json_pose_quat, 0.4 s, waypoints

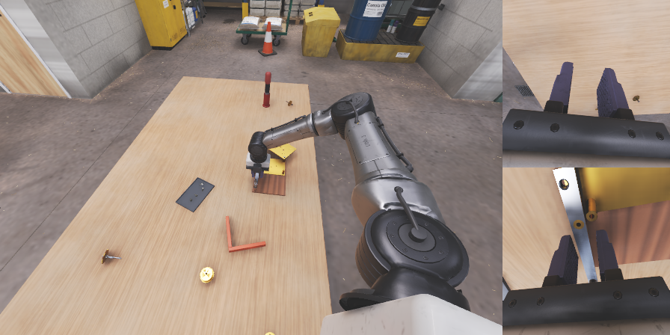R 401 -572 44, 0 0 -100, -95 -31 0, 26. L 451 252 281, 0 0 -100, 3 -100 0, 32. Base. Head -65 50. Camera 193 -69 725, 28 -58 -76, -90 -43 0
{"right": {"position": [0.401, -0.572, 0.044], "rotation": [0.002, -0.810, 0.587, -0.001], "gripper": 0.026}, "left": {"position": [0.451, 0.252, 0.281], "rotation": [0.002, -1.000, -0.016, 0.000], "gripper": 0.032}, "base": [0.000, 0.000, 0.000], "head": [-1.126, 0.871]}

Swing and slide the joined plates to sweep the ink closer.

{"right": {"position": [0.401, -0.572, 0.073], "rotation": [-0.001, -0.808, 0.590, 0.000]}, "left": {"position": [0.451, 0.251, 0.281]}, "base": [0.000, 0.000, 0.001]}
